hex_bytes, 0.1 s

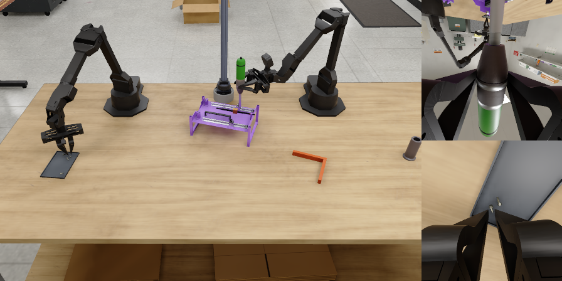R -574 928 1087, 0 100 0, -91 0 -41, 9. L 109 748 1295, -93 -5 -37, 37 1 -93, 36. Camera 956, -1 63 78, 100 1 0

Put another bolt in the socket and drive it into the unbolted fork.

800800800800800800DD28008008008008008009AF
